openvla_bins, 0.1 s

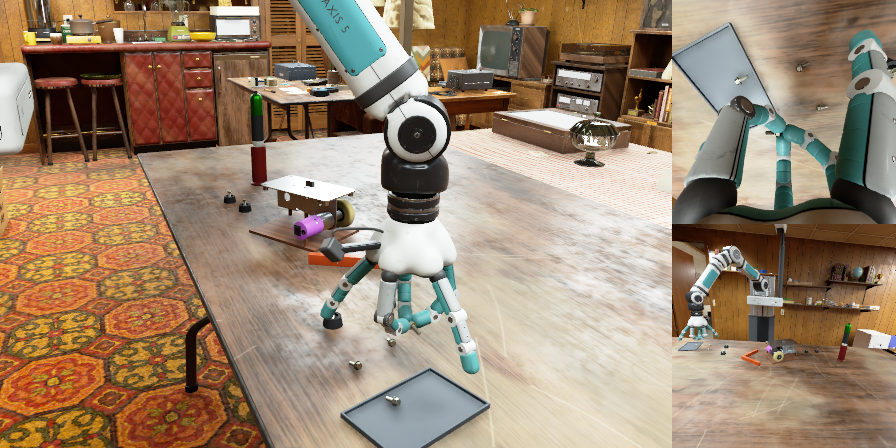R 88 130 729, 0 94 35, 60 -27 75, 4, tips 0 -11 131, 99 -32 140, 4 5 131, -8 10 132, -100 -33 139. Base. Camera 437, 0 -94 -35

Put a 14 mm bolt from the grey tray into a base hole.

122 123 137 127 108 120 4 128 128 128 128 128 128 128 128 128 128 128 128 128 128 128 128 128 128
